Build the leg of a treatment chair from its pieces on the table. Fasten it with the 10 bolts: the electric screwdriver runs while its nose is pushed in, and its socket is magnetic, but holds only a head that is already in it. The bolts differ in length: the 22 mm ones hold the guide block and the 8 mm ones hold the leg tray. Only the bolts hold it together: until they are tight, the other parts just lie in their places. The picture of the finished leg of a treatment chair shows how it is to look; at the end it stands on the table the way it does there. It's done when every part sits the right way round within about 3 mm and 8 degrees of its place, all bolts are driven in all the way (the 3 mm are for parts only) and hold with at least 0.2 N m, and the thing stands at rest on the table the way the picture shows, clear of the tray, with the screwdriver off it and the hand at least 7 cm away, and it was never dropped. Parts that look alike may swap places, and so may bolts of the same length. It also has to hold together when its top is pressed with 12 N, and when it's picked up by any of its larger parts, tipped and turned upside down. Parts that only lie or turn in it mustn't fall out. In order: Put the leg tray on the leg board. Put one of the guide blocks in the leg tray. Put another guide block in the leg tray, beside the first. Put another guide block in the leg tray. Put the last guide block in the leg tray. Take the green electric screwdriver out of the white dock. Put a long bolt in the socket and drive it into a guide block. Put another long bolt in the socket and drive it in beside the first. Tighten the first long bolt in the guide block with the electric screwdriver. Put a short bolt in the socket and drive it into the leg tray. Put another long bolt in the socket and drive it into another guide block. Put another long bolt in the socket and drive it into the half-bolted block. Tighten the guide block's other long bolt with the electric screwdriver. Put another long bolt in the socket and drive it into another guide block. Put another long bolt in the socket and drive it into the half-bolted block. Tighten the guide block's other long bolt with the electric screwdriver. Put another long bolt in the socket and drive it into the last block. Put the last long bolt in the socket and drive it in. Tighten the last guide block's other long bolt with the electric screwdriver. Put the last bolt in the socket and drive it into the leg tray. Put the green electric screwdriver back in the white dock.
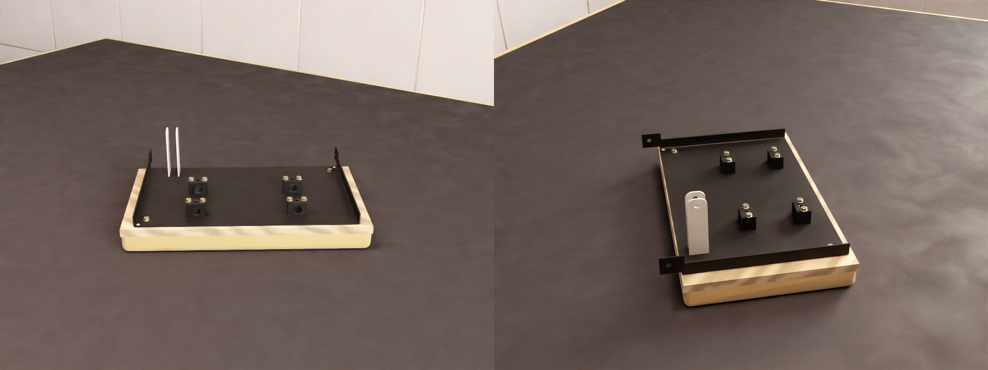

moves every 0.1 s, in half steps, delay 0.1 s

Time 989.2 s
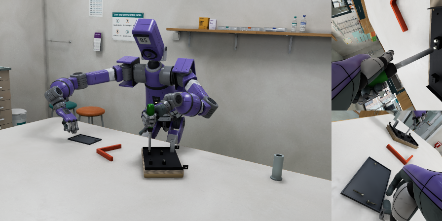C513 R382633659500600500584500446003t517533606i518560608m506543574r490540566e372576740 L488599585504534406599489500000t566405579i521469572m505472560r490475554e559595681

L500508502
L500506502
L500506500
hold
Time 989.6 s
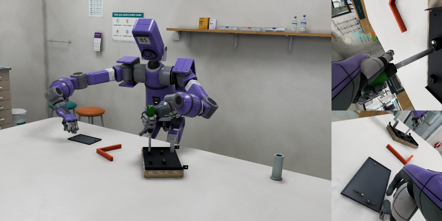C513 R382633659500600500584500446003t517533606i518560608m506543574r490540566e372576740 L488601585504534406599489500000t566405579i521469572m505472560r490475554e559595681

hold
L500502502
hold
hold
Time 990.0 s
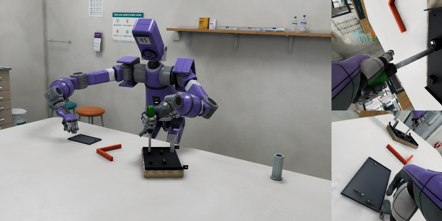C513 R382633659500600500584500446003t517533606i518560608m506543574r490540566e372576740 L488601585504534406599489500000t566405579i521469572m505472560r490475554e559595681

L500500500
hold
hold
hold
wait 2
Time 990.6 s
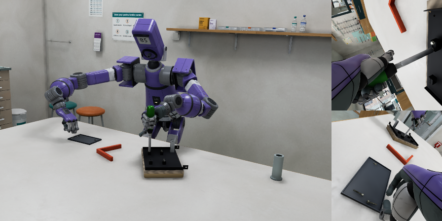C513 R382633659500600500584500446003t517533606i518560608m506543574r490540566e372576740 L488601585504534406599489500000t566405579i521469572m505472560r490475554e559595681

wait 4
L500506500
L500512500
L500518500502500500500
L500518500
hold
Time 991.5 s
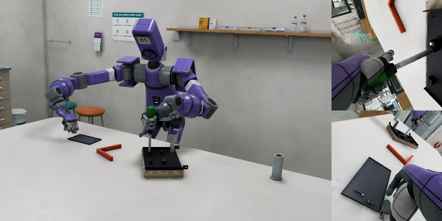C513 R382633659500600500584500446003t517533606i518560608m506543574r490540566e372576740 L488602585504534406599489500000t566405579i521469572m505472560r489475554e559596682

L500512500
hold
L498514500
hold
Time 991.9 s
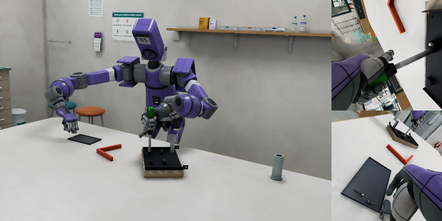C513 R382633659500600500584500446003t517533606i518560608m506543574r490540566e372576740 L488603585504534406599489500000t566405579i521469572m505472560r489475554e559596682

hold
hold
hold
hold
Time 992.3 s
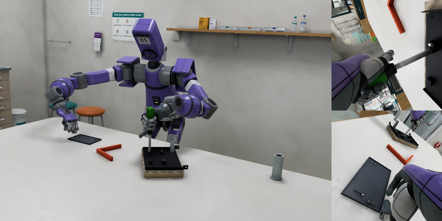C513 R382633659500600500584500446003t517533606i518560608m506543574r490540566e372576740 L488603585504534406599489500000t566405579i521469572m505472560r489475554e559596682

L500514500
hold
hold
hold
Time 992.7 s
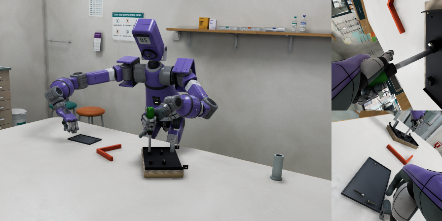C513 R382633659500600500584500446003t517533606i518560608m506543574r490540566e372576740 L488603585504534406599489500000t566405579i521469572m505472560r489475554e559596682

L500508500
L500504500
L500500500
L500500500
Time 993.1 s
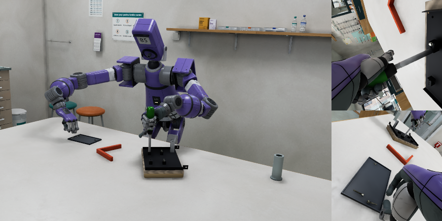C513 R382633659500600500584500446003t517533606i518560608m506543574r490540566e372576740 L488602585504535406599489500000t566405579i521469572m505472560r489475554e559596681

hold
L500506500
L500510500
L500516500
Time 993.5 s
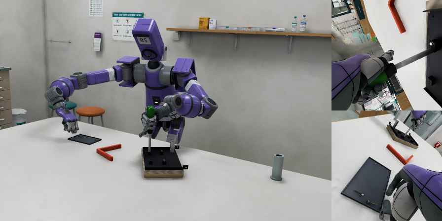C513 R382633659500600500584500446003t517533606i518560608m506543574r490540566e372576740 L488602585504534406599489500000t566405579i521469572m505472560r489475554e559596681

L500518500
L500518500
L500518500
L500516500
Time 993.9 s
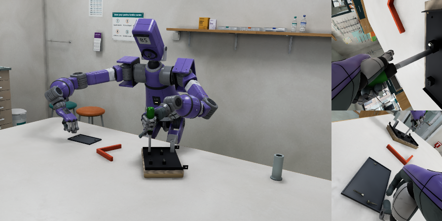C513 R382633659500600500584500446003t517533606i518560608m506543574r490540566e372576740 L488603585504534406599489500000t566405579i521469572m505472560r489475554e559596682

hold
hold
hold
hold
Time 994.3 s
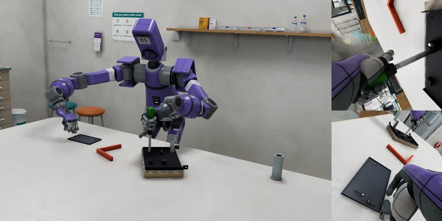C513 R382633659500600500584500446003t517533606i518560608m506543574r490540566e372576740 L488603585504535406599489500000t566405579i521469572m505472560r489475554e559596682

hold
hold
hold
hold
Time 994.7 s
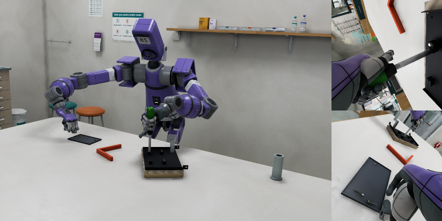C513 R382633659500600500584500446003t517533606i518560608m506543574r490540566e372576740 L488603585504535406599489500000t566405579i521469572m505472560r489475554e559596682

L500512500
L500506500
L500498500
L500494500
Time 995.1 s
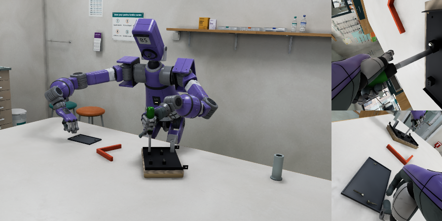C513 R382633659500600500584500446003t517533606i518560608m506543574r490540566e372576740 L488602585504535406599489500000t566405579i521469572m505472560r489475554e559595681

L500494500
hold
L500496498
L500496500
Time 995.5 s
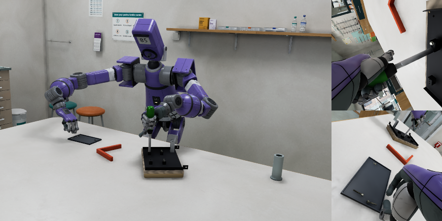C513 R382633659500600500584500446003t517533606i518560608m506543574r490540566e372576740 L488602585504534406599489500000t566405579i521469572m505472560r490475554e559595681

hold
L502496502
L500496502
L498494502
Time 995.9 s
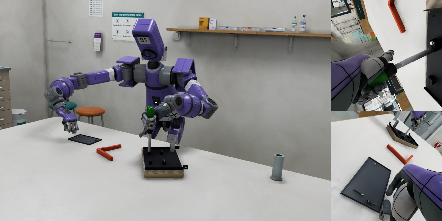C513 R382633659500600500584500446003t517533606i518560608m506543574r490540566e372576740 L488602585504534406599489500000t566405579i521469572m505472560r490475554e559595681

hold
L500490500
hold
hold
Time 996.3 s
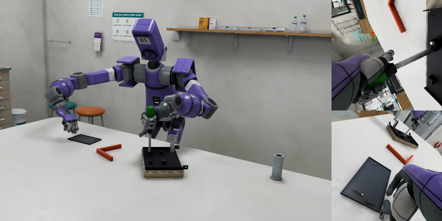C513 R382633659500600500584500446003t517533606i518560608m506543574r490540566e372576740 L488600584504533406599489500000t566405579i521469572m505472560r490475554e559595681

hold
hold
hold
hold
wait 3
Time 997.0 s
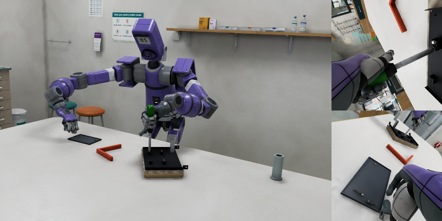C513 R382633659500600500584500446003t517533606i518560608m506543574r490540566e372576740 L488601585504534406599489500000t566405579i521469572m505472560r490475554e559595681

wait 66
L500496502
L500494502
L500490500
L500486500
L498480500
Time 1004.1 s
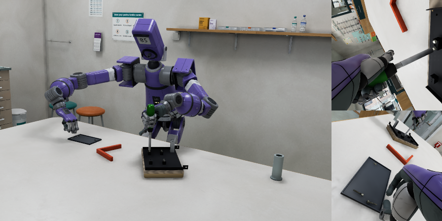C513 R382633659500600500584500446003t517533606i518560608m506543574r490540566e372576740 L488599585504534406599489500000t566405579i521469572m505472560r490475554e559594681

L498474500
L500466500
L500458500
L502452502
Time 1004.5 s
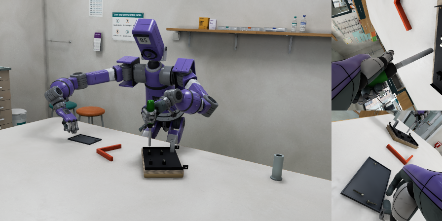C513 R382633659500600500584500446003t517533606i518560608m506543574r490540566e372576740 L488593584504534406599489500000t566405579i521469572m505472560r490475554e559592680

L500452502
L500456500
L500468500
L500482500
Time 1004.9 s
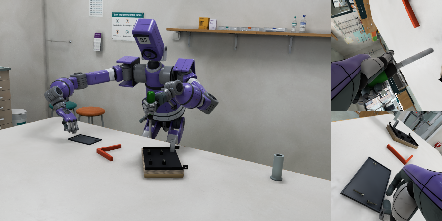C513 R382633659500600500584500446003t517533606i518560608m506543574r490540566e372576740 L488584585504534406599489500000t566405579i521469572m505472560r490475554e558588678

L500490500
hold
hold
hold
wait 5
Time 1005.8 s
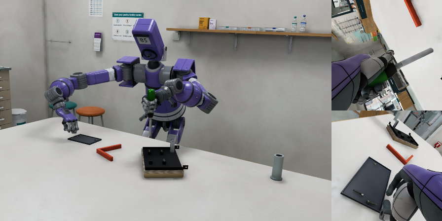C513 R382633659500600500584500446003t517533606i518560608m506543574r490540566e372576740 L488583585504534406599489500000t566405579i521469572m505472560r490475554e558587678

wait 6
R507500503506504499500
R515500508516512497500
R531500513530524497500
R541498517540534497500
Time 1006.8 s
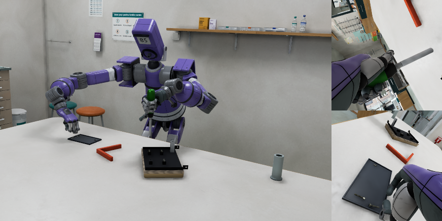C513 R385633661502599511580505440003t517533606i518560608m506543574r490540566e373575739 L488583585504534406599489500000t566405579i521469572m505472560r490475554e558587678

R550496520549542500500
R551498524551546503500
R549498524552550505500
R543498523548550508500e511476480
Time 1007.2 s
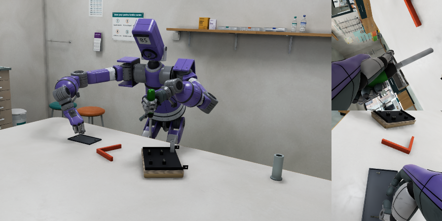C513 R395632666509590543557530424004t517533606i518560608m506543574r490540566e375572736 L488583584504534406599489500000t566405579i521469572m505472560r490475554e558587678

R538498520545552513500
R534498519543554517500
R531500517540556522500
R527502516539556524500
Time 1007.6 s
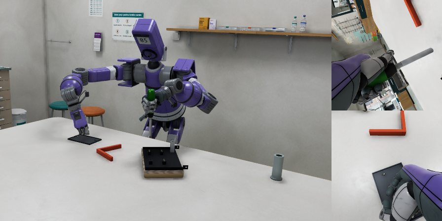C513 R403631671521575563522559422004t517533606i518560608m506543574r490540566e377568732 L488583584504534406599489500000t566405579i521469572m505472560r490475554e558587678

R524502512533558527500
R520502511529558529500e515478481
R514502510526558532500
R510502509522556535500
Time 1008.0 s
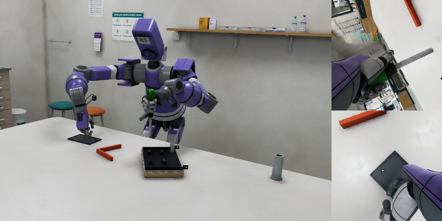C513 R408632674534566567479575437004t517533606i518560608m506543574r490540566e380564728 L488583584504534406599489500000t566405579i521469572m505472560r490475554e558587678

R506504509519558537500
R503502508515558540500e516476485
R499502508511558541500 Le500502500
R495500505507556541500e516476485
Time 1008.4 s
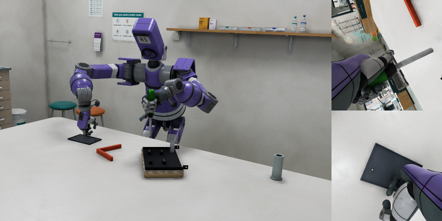C513 R409632675541569559438569463004t517533606i518560608m506543574r490540566e383559725 L488583584504534406599489500000t566405579i521469572m505472560r490475554e558587678

R489502506503556544500
R485496505500554545500
R483500507498554545500
R478496504494554548500
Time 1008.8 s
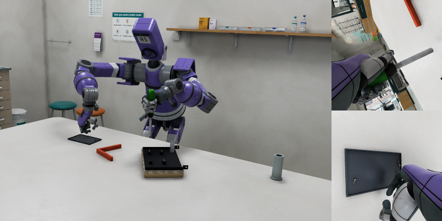C513 R406633676538581544411545493004t517533606i518560608m506543574r490540566e385556723 L488583585504534406599489500000t566405579i521469572m505472560r490475554e558587678

R476494502488552549500e518476487
R474492504486550549500 Le502504498
R470488503482550550500e516478489
R468488505480548548500
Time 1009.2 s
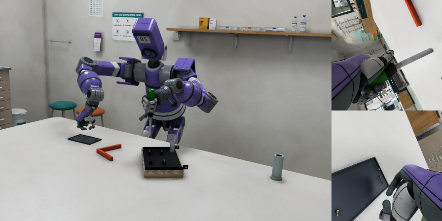C513 R400632676520595525404514525004t517533606i518560608m506543574r490540566e388552721 L488584585504535406599489500000t566405579i521469572m505472560r490475554e558588678

R468478501476542547500
R470488505479538544500
R476496502481530534500
R486512502489518520500
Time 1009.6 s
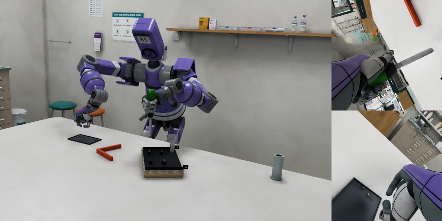C513 R393629675495600507414492550004t517533606i518560608m506543574r490540566e390550720 L488583584504534406599489500000t566405579i521469572m505472560r490475554e558587678

R494518501495508509500
R498516500
R500510500
R500506502500500500500
